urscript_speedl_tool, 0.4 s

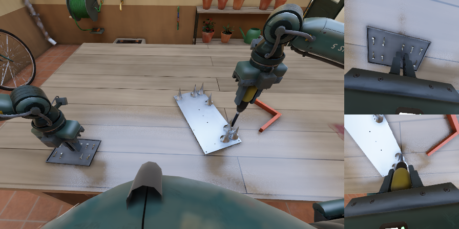R 223 316 339, 0 100 1, 99 0 13, 35. L -322 448 250, 0 100 0, 100 0 -8, 8. Base. Camera 475, 0 75 66, 100 0 0

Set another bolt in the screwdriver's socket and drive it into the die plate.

speedl(in_tool([-0.001, 0.001, 0.008, 0.00, 0.00, 0.00]), a=5) # right
rq_move(253) # right
speedl(in_tool([0.000, 0.000, 0.000, 0.00, 0.00, 0.00]), a=5) # left
rq_move(234) # left
set_base([0.000, 0.000, 0.000])
